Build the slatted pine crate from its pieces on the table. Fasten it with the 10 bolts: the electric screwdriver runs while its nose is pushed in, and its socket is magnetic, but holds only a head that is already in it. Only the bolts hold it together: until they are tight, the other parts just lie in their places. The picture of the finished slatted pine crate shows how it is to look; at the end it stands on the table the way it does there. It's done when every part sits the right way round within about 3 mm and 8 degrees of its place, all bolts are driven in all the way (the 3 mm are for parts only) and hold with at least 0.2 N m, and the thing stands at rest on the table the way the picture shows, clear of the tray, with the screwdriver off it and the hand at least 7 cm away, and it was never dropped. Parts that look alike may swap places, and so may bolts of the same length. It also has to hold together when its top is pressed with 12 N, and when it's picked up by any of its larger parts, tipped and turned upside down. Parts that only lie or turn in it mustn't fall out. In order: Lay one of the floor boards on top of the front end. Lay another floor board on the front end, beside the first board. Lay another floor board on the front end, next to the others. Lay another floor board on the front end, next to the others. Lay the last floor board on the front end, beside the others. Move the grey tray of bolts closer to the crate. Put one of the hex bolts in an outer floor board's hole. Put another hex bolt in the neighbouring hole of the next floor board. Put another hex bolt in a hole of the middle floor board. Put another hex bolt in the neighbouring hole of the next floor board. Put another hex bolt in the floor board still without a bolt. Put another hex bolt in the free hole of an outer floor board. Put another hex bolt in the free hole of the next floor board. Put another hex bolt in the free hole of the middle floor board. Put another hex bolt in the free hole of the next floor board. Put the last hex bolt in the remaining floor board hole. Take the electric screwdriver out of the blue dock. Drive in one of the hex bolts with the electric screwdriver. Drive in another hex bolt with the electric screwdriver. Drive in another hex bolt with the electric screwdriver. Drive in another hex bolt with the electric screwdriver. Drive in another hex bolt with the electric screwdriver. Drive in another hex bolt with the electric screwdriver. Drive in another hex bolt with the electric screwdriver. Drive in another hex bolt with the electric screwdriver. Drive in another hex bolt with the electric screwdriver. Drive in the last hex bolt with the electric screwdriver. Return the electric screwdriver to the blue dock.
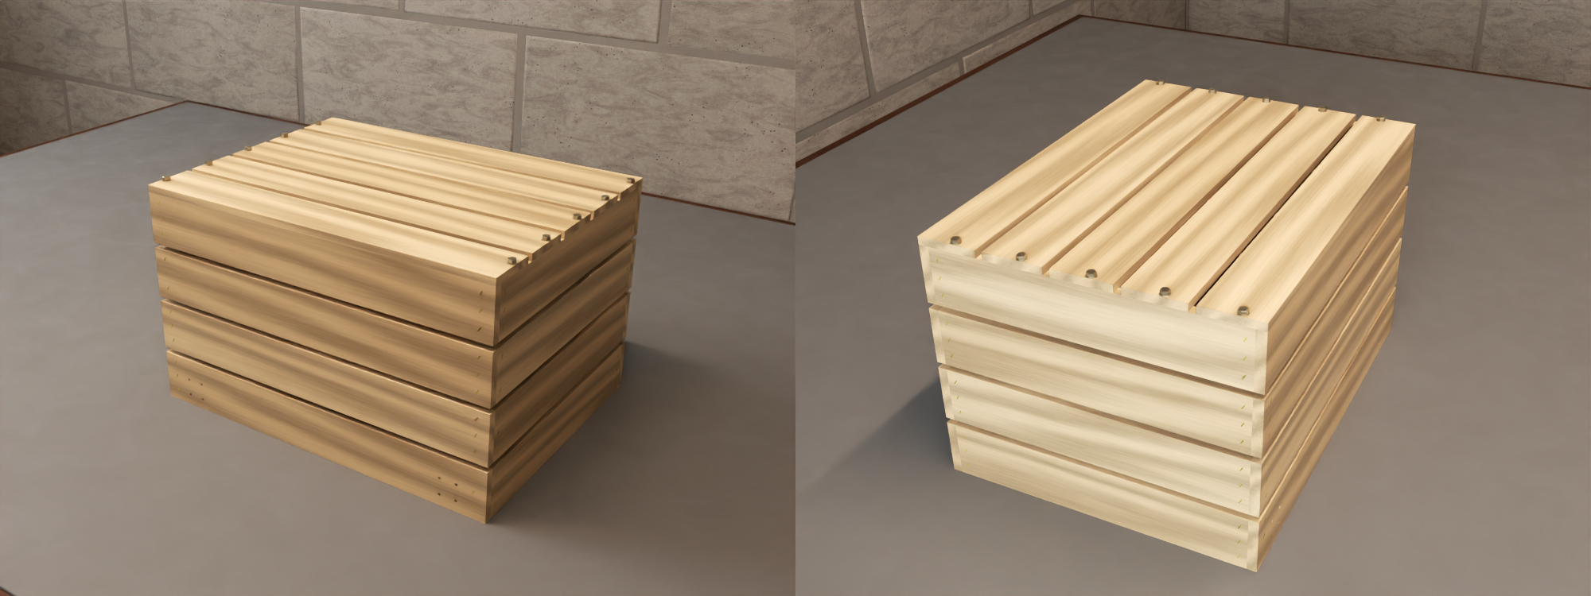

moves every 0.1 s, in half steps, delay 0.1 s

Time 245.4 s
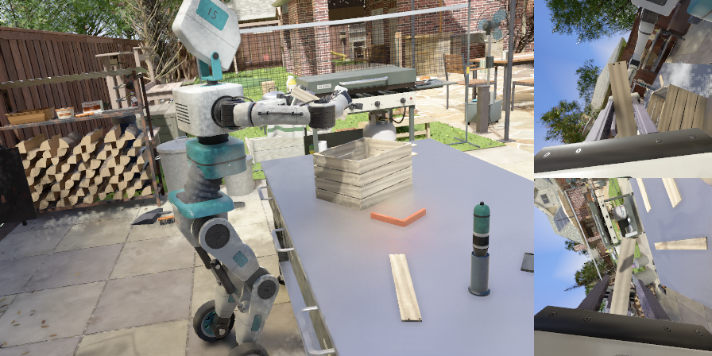C516 R554570739493521598456587479062e531556604 L535560741524490404455587480041e443573808

R498508527502500502500
R498508527
R499506521
R498504517500502500500
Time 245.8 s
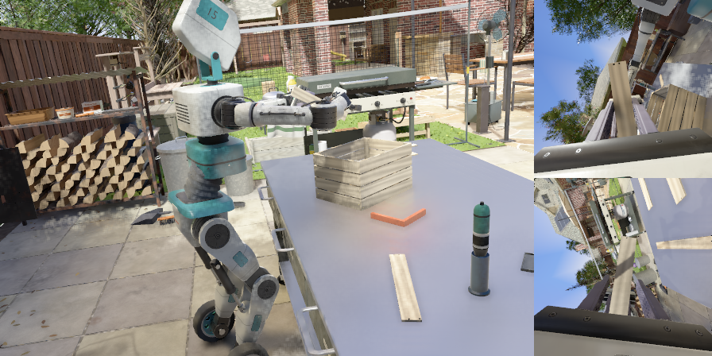C516 R554572745493520598455587479062e533558608 L535560741524490404454587480041e443573808

R499502513
hold
R500500502
R500500500500500500460
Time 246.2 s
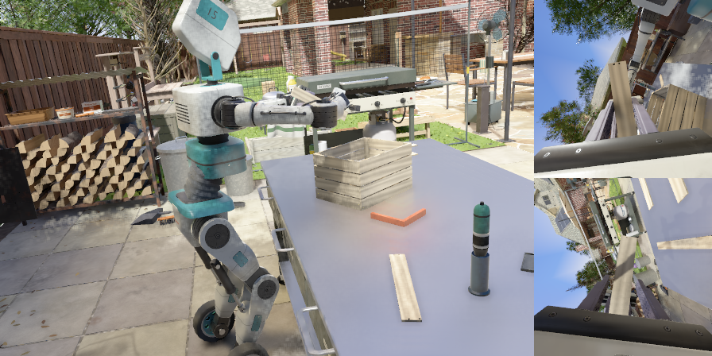C516 R553572747494520598455587480062e534557610 L535560741524490404455587480041e443573808

R500500500500500500460
R500500500500500500460
hold
R500500500500500500460
R500500500500500500490
